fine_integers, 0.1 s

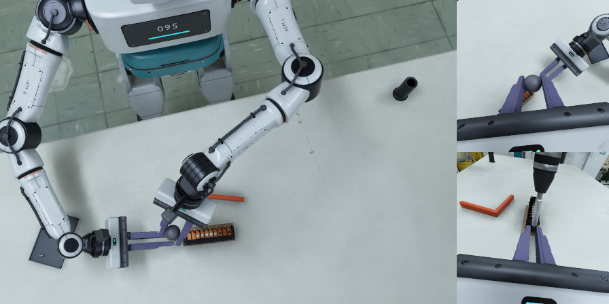R 587 -123 55, 10 89 -44, 99 -11 -1, 12. L 597 -97 209, 33 -38 -86, -63 -77 10, 35. Base. Camera 727 7 1278, -27 7 -96, 22 97 1
58718,-12292,5500,-16414,-14578,-10160,1173,59736,-9682,20913,26491,-9051,6492,3544,0,0,0

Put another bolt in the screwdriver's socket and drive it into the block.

58674,-12435,5563,-16400,-14585,-10175,4973,59663,-9505,21557,26481,-9049,6499,2587,-15,0,0
